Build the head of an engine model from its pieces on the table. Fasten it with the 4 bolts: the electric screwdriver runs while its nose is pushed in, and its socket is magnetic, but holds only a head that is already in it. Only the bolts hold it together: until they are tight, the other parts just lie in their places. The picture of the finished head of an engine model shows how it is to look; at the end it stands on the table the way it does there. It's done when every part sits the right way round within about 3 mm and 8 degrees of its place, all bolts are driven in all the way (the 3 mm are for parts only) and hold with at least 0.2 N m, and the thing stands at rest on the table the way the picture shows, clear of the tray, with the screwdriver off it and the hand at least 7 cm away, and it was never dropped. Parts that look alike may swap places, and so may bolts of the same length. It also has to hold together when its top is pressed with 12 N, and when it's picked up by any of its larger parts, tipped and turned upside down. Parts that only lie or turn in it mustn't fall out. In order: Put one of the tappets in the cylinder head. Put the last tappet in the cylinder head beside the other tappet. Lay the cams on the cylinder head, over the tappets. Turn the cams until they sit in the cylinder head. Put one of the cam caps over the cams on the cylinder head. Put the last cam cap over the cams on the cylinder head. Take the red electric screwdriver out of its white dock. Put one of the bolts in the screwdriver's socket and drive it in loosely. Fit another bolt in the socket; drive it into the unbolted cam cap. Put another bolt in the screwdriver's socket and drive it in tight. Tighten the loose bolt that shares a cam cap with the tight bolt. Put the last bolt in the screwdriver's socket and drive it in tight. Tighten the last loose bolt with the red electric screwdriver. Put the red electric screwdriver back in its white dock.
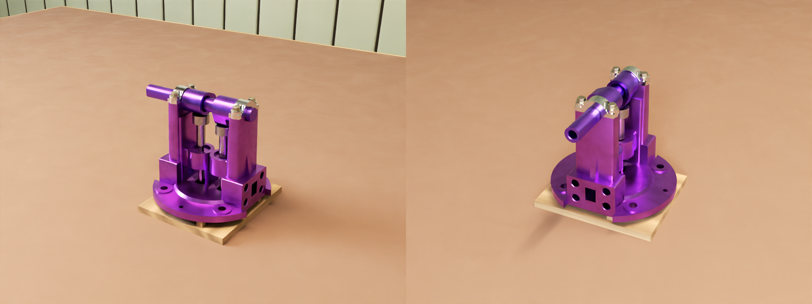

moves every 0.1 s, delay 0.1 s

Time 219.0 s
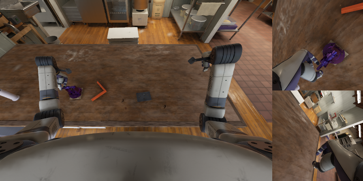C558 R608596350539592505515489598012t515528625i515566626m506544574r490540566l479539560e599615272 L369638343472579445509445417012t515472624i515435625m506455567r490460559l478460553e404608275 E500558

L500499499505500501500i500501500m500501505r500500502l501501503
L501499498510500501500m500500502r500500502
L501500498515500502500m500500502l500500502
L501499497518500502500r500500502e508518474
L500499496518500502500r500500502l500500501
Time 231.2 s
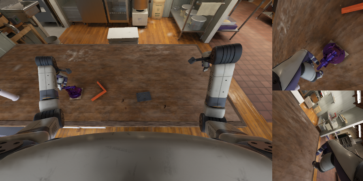C558 R608596350539592505515489598012t515528625i515566626m506544574r490540566l479539560e599615272 L369638343472579445510445417012t515473625i515434626m507456574r490460566l479461559e404608275 E500558

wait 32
Lt500497500i500503500
Lt499494500i500506500
hold
Lt500495500i501506500
Lt500495500i501506500
Lt501495500i501506500
Lt500497500i500501500
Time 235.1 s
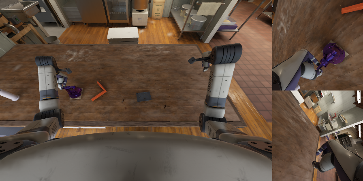C558 R608596350539592505515489598012t515528625i515566626m506544574r490540566l479539560e599615272 L369638343472579445510445417002t515466625i516441626m507456574r490460566l479461559e404608275 E500558

Lt501496498i501506498r500500499
Lt501491497i502510496m500500497r500500497l500499498
Lt501488496i502513495
Lm500500497r500500497l501500497
Lt501488496m500500497r500500497l501500498
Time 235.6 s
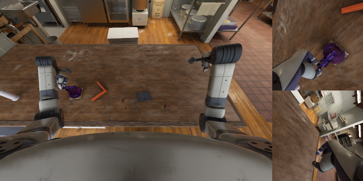C558 R608596350539592505515489598012t515528625i515566626m506544574r490540566l479539560e599615272 L369638343472579445510445417000t515465624i516443626m507456573r490460565l479461558e404608275 E500558

Li502512496m500500497r500500497l501500498
Lm500500497r500500497l500500498
Lm500500497r500500497l500500498
L500500500498500499500m500500497l500500498
L500501501495500499500m500500497r500499497l500499498
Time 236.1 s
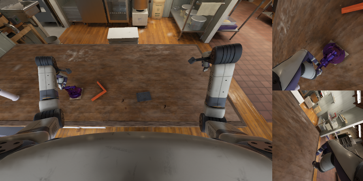C558 R608596350539592505515489598012t515528625i515566626m506544574r490540566l479539560e599615272 L369638343472579445510445417000t515464624i516443626m507456568r491460560l479460554e404608275 E500558

L500502502491500499500m500500497l500499498
L500502502487500499500m500500497
L500501501488501499500m500499498r499499499l500499499
L500501501491501499500l500499499
L500500501495500499500r499499499
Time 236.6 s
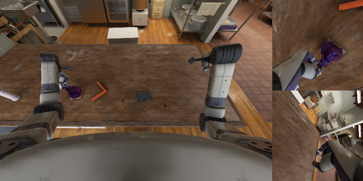C558 R608596350539592505515489598012t515528625i515566626m506544574r490540566l479539560e599615272 L369638343473569432508432427000t515464624i516443626m507455563r490459557l479459552e404603283 E500558

Lr500499499
Lr500498499
hold
hold
hold
hold
hold
hold
hold
hold
Lt502488496
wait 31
Lt501493498i501508497
Lt500498500i500502500
